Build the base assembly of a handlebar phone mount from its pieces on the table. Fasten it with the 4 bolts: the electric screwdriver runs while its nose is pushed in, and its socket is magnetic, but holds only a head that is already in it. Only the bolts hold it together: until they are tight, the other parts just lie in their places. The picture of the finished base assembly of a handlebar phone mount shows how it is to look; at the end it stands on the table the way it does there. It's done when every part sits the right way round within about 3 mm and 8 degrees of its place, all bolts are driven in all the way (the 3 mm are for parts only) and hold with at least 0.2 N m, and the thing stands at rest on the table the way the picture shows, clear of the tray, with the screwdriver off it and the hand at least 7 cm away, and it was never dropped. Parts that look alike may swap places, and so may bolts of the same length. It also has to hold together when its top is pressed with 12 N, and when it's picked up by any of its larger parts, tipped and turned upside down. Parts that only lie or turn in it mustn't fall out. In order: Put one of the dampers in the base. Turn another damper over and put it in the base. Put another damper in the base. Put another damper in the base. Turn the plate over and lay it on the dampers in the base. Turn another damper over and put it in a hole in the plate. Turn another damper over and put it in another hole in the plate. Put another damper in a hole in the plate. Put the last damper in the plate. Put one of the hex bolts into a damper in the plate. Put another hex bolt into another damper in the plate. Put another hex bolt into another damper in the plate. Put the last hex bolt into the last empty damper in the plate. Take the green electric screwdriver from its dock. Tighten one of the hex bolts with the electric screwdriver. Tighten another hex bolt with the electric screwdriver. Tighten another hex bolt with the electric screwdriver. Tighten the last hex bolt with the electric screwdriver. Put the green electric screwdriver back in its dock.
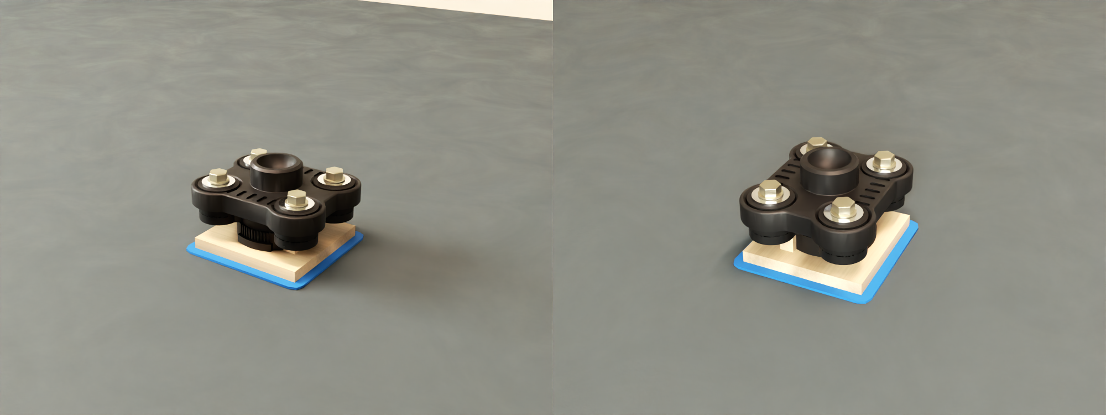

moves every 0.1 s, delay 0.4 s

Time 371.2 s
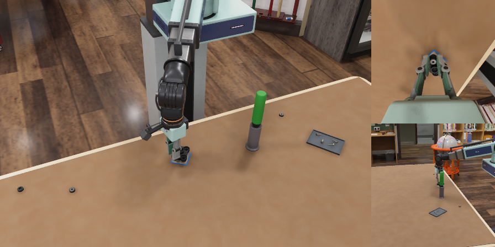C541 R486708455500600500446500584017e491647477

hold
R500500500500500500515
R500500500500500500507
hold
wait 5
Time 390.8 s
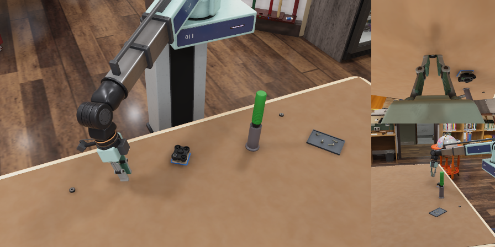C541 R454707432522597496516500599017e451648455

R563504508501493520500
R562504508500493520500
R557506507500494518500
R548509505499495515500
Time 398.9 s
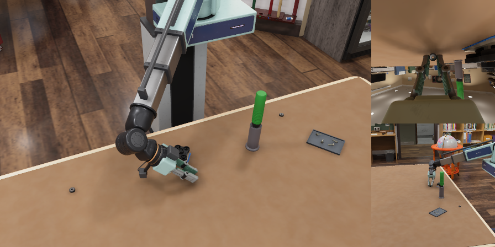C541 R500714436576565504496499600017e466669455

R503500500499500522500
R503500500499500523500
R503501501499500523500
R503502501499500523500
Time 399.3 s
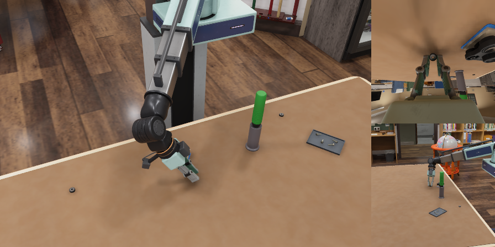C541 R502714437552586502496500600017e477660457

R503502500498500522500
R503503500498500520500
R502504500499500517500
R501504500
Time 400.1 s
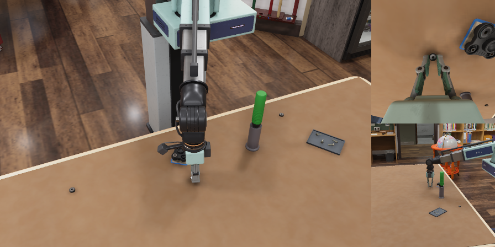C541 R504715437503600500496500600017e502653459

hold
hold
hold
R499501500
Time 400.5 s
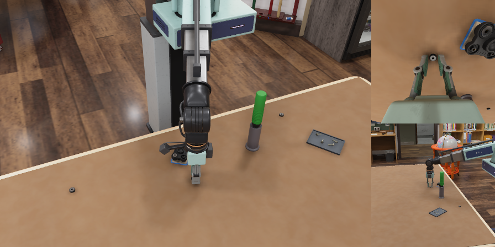C541 R504715437501600500496500600025e505653459

R498501500
R498501500
hold
hold
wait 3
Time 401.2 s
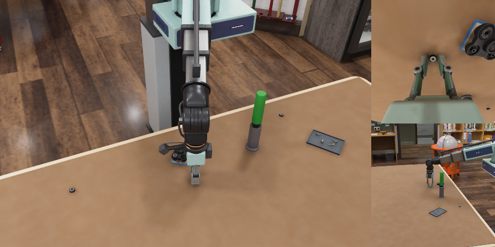C541 R504715437501600500496500600025e504653459

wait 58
R500500500500500500492
hold
hold
hold
hold
hold
hold
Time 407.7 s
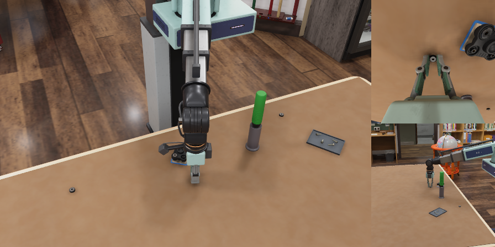C541 R504715437501600500496500600017e504653459

R500501500
R500502500
hold
R500502500
hold
R500502500500500500494
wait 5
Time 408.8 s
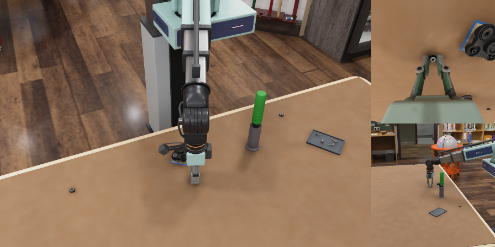C541 R504716437501600500496500600018e504654459

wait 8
R500500500
R500495500
R500488500
R500475501
R500466504500499500500
R498466516500494500500
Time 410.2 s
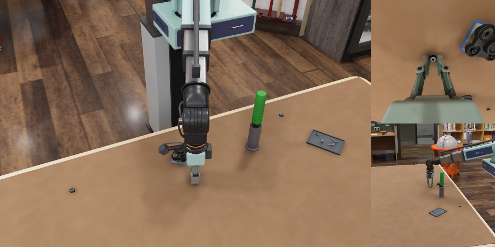C541 R504716437501600500496500600017e504654459

R495474529500488500500
R492487540500483500500
R490498545499481501500
R489505547500480501500
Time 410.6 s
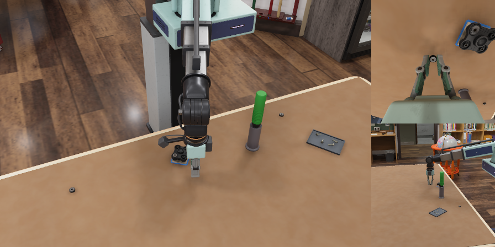C541 R504707437501600500495500600017e504648460

R489507546500481501500
R491506537500485500500
R494503525500490500500
R497501513
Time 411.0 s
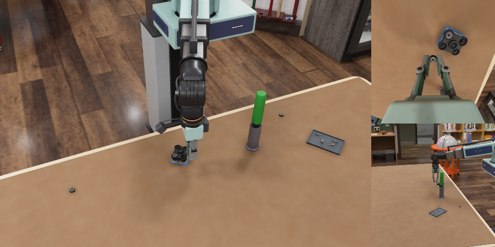C541 R501702451501600499475501597017e502642472

hold
hold
R499500500
hold
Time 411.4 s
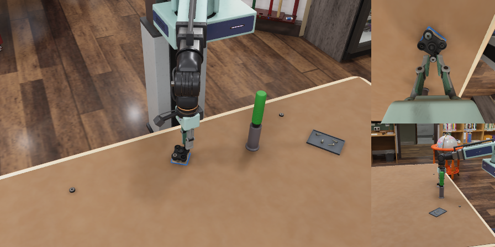C541 R497704463501600500459501591017e500643486

hold
hold
hold
hold
hold
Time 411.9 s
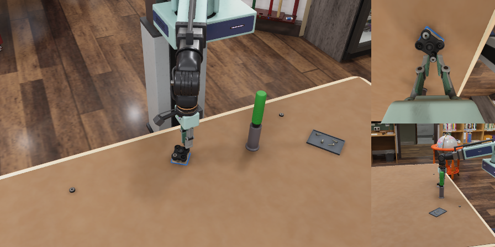C541 R497704464501600500459500591017e500643487

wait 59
R500502500
R501505500
R501508500
R501510500501500500500
R501510499
R500508499
R500505499
hold
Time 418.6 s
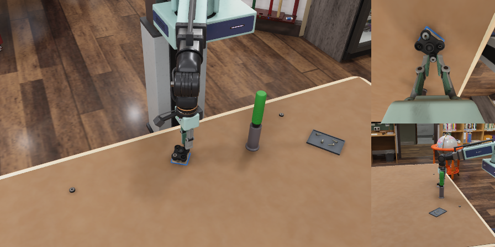C541 R497706464501600500459500591017e500644487

hold
hold
hold
hold
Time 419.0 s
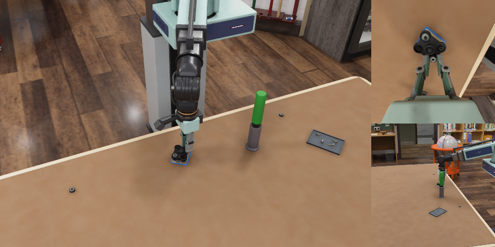C541 R497708463501600501459500591017e500646486

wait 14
R500501500
R500500500500500502500
R500499500
hold
hold
R500500500
hold
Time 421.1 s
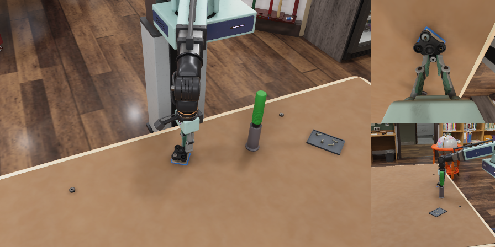C541 R497708463500600501459499591017e500646486

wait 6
R499500500500500498500
hold
hold
hold
hold
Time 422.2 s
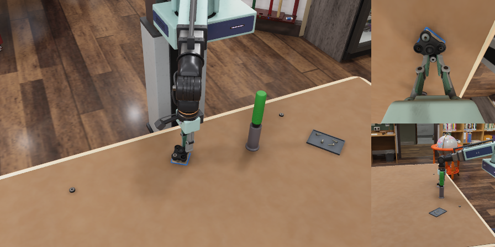C541 R497708463499600501459499591017e501646486

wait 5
R500500500500500500515
R500500500500500500507
hold
hold
hold
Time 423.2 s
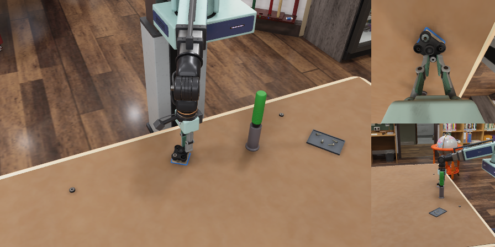C541 R497708463501600501459500591017e500646486

hold
hold
hold
hold
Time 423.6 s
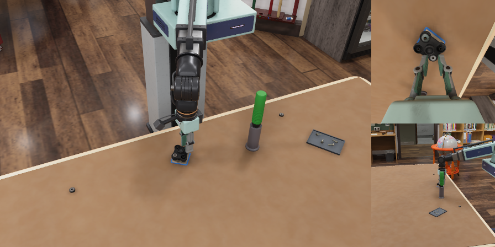C541 R497708463501600501459500591024e500646486

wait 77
R500499500
R501493500
R499486500500499500500
R492479497500496500500
R481478492500493500504
R465486485500487500500
R452496479500482500500
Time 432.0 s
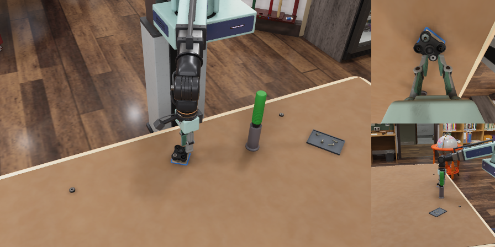C541 R497708463501600501459500591024e500646486

R445504475499479500500
R443507474499478500500
R442507475499477501500
R442507475500477501500
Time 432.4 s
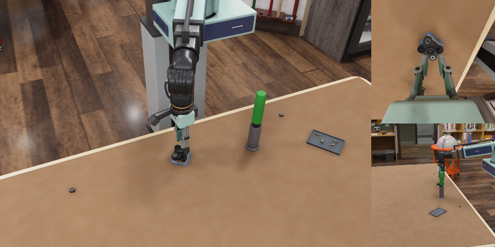C541 R491701461501600501452500587027e495640484

R442506475500477501500
R442506474500478501500
R442507475499478501500
R443507475499477501500
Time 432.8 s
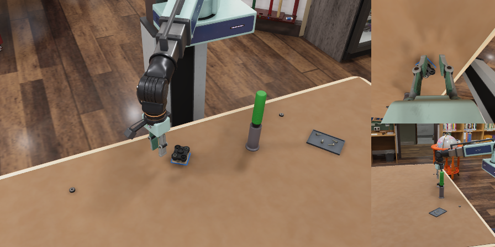C541 R472703452502600501430501572028e478642475

R442507475499477501500
R442506475500477501500
R441507475500478501500
R442507474500478501500
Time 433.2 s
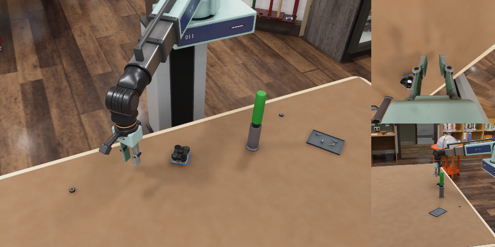C541 R451705443502600501413501550028e461645465

R445507475499479501500
R450506477499481501500
R461505483499485500500
R474503489500490500500
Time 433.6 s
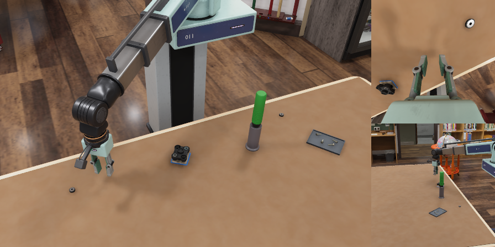C541 R430707433501600501403501524028e442647455

R487501495
R495500498500498501500
hold
hold
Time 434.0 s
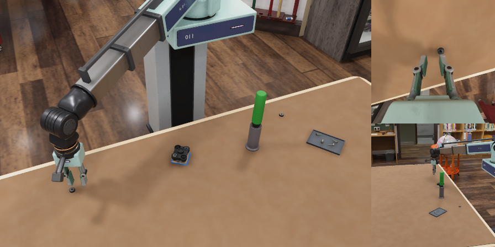C541 R413710425501600500400501501028e426649447

hold
hold
hold
hold
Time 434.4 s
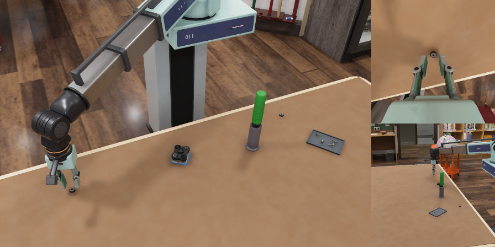C541 R409710423501600501400501496028e423650445

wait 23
R500503500
R500506501
R500510501
R499512502
R499511502
R499509502
R500506501
